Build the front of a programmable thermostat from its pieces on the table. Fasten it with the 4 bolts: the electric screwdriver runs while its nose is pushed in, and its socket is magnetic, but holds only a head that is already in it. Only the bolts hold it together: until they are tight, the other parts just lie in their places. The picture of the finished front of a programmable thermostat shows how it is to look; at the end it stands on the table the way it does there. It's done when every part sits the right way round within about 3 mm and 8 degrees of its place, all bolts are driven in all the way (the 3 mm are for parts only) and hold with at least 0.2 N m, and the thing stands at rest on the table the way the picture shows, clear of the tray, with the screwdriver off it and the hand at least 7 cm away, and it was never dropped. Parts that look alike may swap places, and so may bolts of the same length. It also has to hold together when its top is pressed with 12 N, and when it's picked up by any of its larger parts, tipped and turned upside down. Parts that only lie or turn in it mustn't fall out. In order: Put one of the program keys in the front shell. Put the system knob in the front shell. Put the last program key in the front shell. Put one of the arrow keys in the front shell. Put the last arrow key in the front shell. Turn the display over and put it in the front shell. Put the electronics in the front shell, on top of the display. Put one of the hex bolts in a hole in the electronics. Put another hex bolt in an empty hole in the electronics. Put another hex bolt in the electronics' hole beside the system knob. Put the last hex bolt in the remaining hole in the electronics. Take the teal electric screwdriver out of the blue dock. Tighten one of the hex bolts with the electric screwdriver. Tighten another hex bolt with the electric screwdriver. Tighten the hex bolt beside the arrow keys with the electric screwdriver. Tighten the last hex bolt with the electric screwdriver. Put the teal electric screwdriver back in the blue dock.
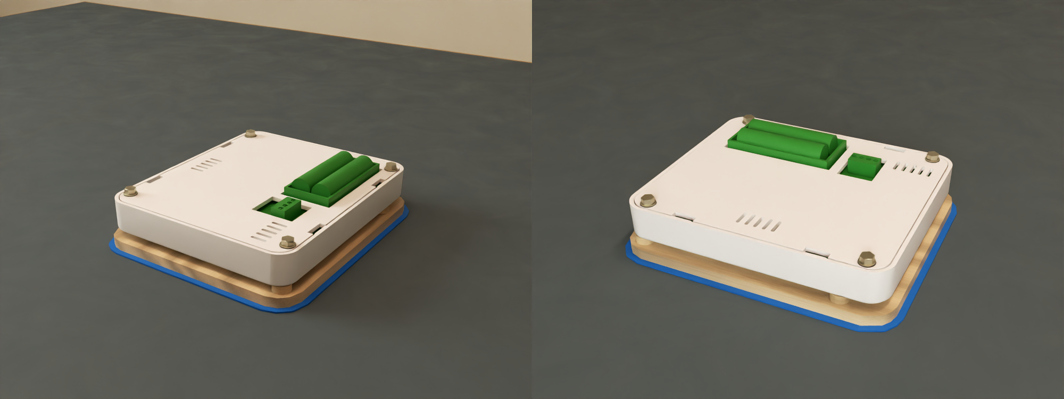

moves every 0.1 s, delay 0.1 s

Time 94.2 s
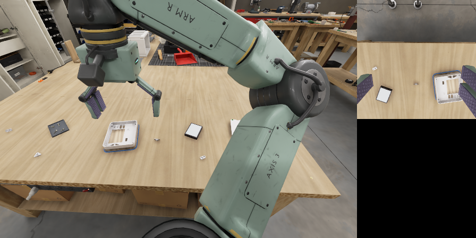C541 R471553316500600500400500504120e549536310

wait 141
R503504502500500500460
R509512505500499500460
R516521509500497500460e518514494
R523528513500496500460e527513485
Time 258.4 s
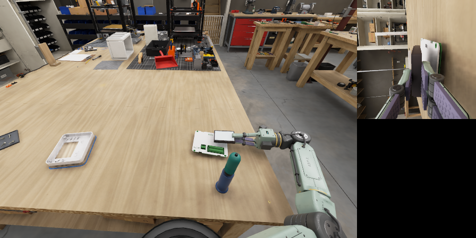C541 R566625362403513520512599493013e583611270

R500486500468504507500e506482499
R500487500463504509500
R500488501462505509500
R500491501462505509500
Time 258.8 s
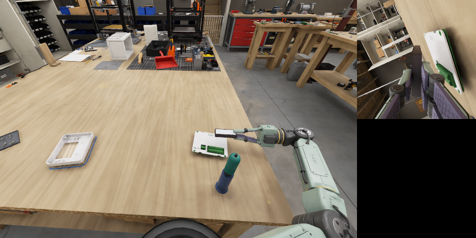C541 R566620362403512520501588452013e585606269

R501491500461504509500
R501492500461504509500
R500494500462504509500
R499495500462504509500
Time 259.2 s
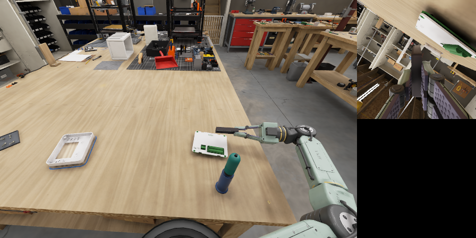C541 R566616362403510520487548413013e586599269

R500497500462504508500e504483500
R500499500461504508500
R499500500462504508500
R499501500462504507500
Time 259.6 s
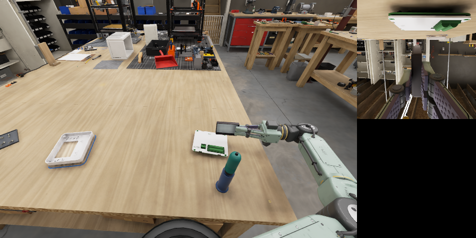C541 R566613362402509520479491403013e588591269

R500504500461504507500
R500506500461504507500
R500508500461505507500
R501510500461505506500
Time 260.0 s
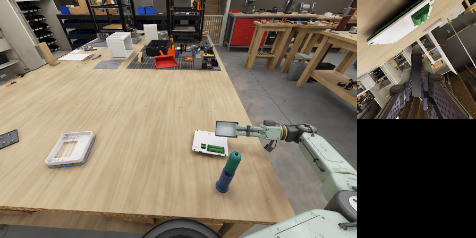C542 R565614362403510520478438425013e588586271

R501512500461505506500
R500513500462505506500e498489509
R499514500464505506500
R499515500472504505500
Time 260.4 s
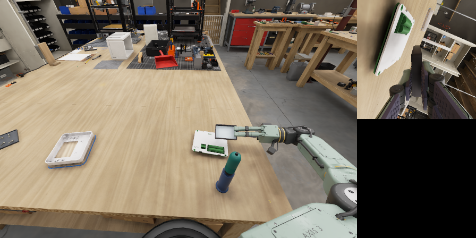C542 R566620362403513520482406472013e588583273

R500519500482502503500
R500518500491501501500
R500517500496501499500
R499511500
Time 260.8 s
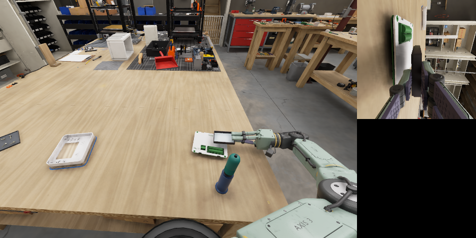C542 R565629362403514520486401502013e586585276

hold
R500501500
hold
hold
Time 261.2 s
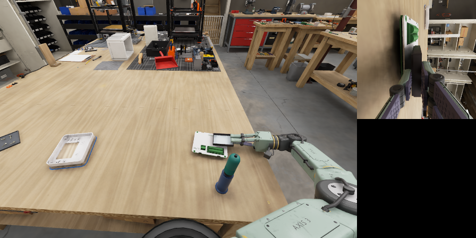C541 R565631362403515520485401503013e586586276

R500500500500500500535
hold
hold
hold
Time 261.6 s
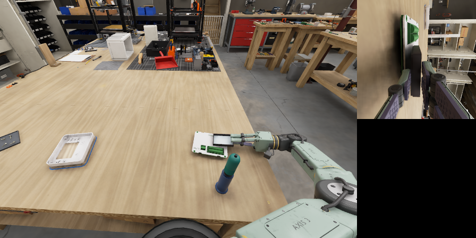C541 R565632362403515520485401503020e586586276

hold
hold
hold
R500501500
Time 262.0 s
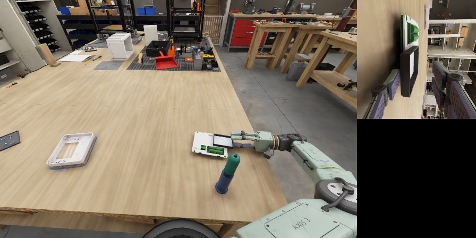C541 R565632362403515520485401503048e586586276

R501502499
R504501499
R506500498
R508500498
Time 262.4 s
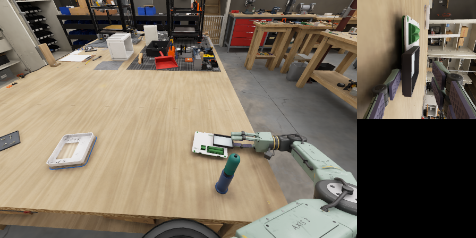C542 R566632362403515520485401503048e586587277

R511500498
R512499498
R512497498
R508497498
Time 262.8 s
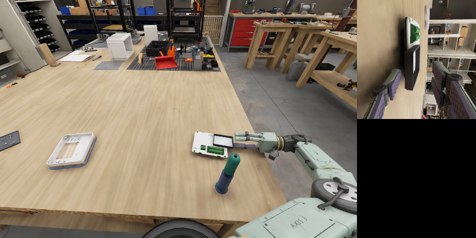C542 R570632361403515520485401503048e586588278

hold
hold
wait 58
R500497500
R500487500500499500500
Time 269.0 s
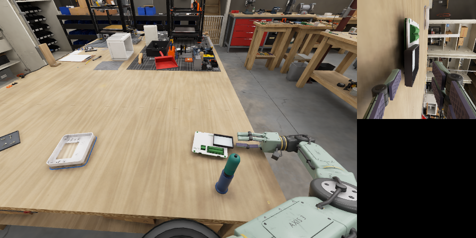C541 R572631361403515520485401503048e586588278

R497478500504497497540
R490476499513492490540
R484482498521486484540
R481490498525482481540
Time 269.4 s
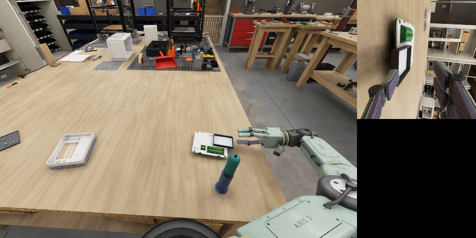C541 R571624361403520516479403493058e586582277

R481495498526480481539
R484497497526479482500
R486498496526477483500
R488499496525476484500
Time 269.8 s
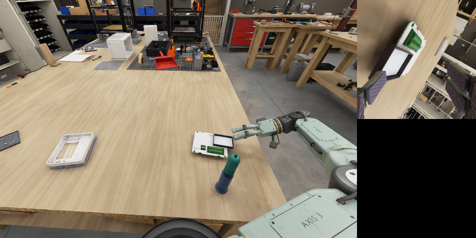C542 R563621360410543501462422450094e586571277

R489499497525475485500
R491498498524474485500
R493497498523473486500
R494497498522472486500
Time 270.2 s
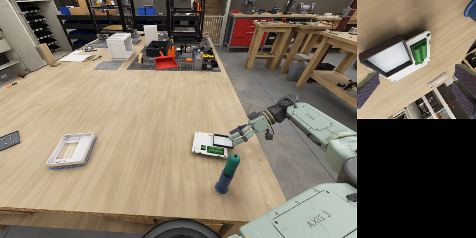C541 R558620358424564491473456414106e585564277

R495498498521471487500e496481500
R495498499520470487500
R496498500519469488500
R497498501518468488500
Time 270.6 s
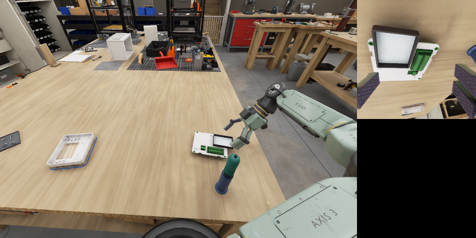C541 R556620357443581485509488401106e583557277

R499497503517468488500
R499497504516467488500
R499497504515466488500
R499498505514466488500
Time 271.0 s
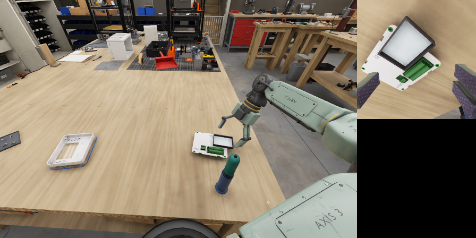C541 R555619358463592486548506412106e582553277

R498498506513466488500e501505500
R498498507511466488500
R498498507509470489500
R498497506508475490500
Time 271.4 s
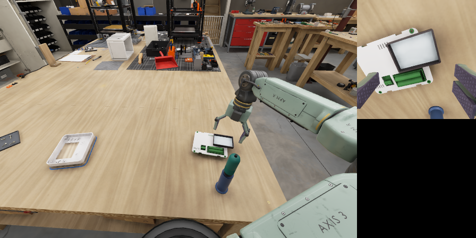C542 R554617361488599493589507454106e582552277

R499499504505483493500
R500500502503492497500
hold
hold
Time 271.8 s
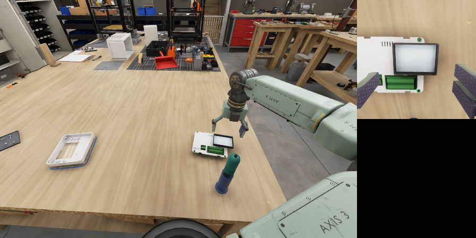C542 R554617363500600500598500480106e581550276

hold
hold
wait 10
R500503501
R501514503499500500500
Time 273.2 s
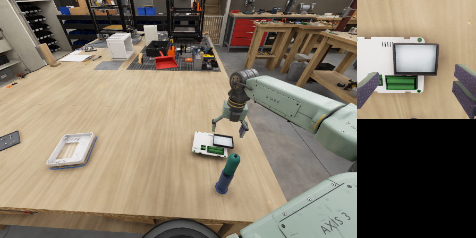C541 R554617363500600501598500480106e581550276

R501525504
R500530505499501500500
R500528504499501500500
R500523502
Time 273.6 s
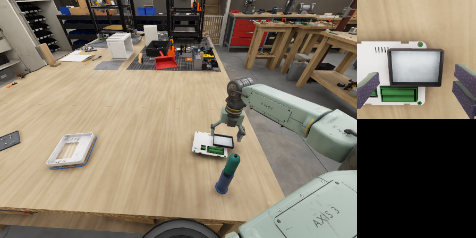C542 R554627364500600499598500479106e582554279

R500517501
R500509500
hold
hold
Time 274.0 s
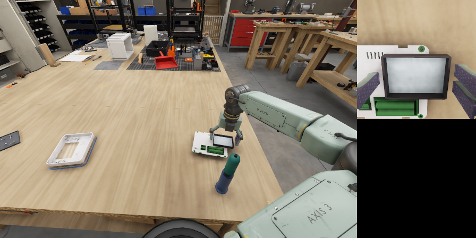C542 R554633365500600498598500479106e582558281

R500499500500500500460
R500500500500500500460
R500500500500500500460
R500500500500500500460
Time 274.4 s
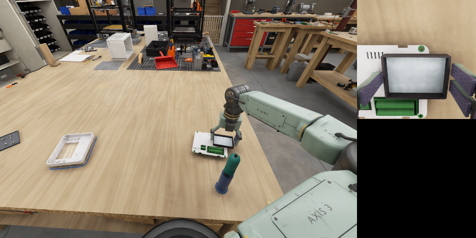C542 R554633365500600498598500479094e582558281

R500500500500500500490
R500500500500500500490
R500500500500500500490
hold
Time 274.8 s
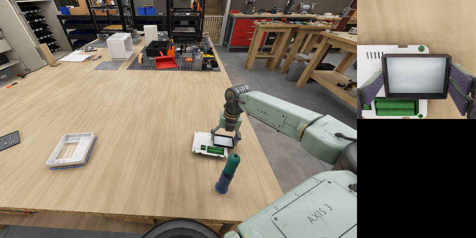C541 R554633365500600498598500479093e582558281

hold
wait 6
R500499500
R500490500
R499479499
